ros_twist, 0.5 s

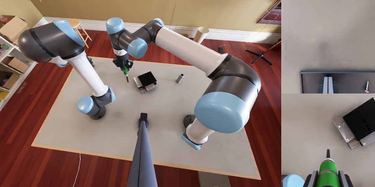R 318 168 324, 3 1 -100, 0 -100 -1, 31. L 539 651 31, 1 1 -100, -92 40 0, 0. Camera -100 7 842, 42 5 -91, 12 -99 0

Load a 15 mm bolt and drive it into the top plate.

right_twist: {linear: {x: 0.000, y: 0.000, z: 0.000}, angular: {x: 0.00, y: 0.00, z: 0.00}}
right_gripper: {position: 0.000}
left_twist: {linear: {x: -0.001, y: 0.001, z: 0.000}, angular: {x: -0.01, y: -0.01, z: 0.00}}
left_gripper: {position: 0.015}
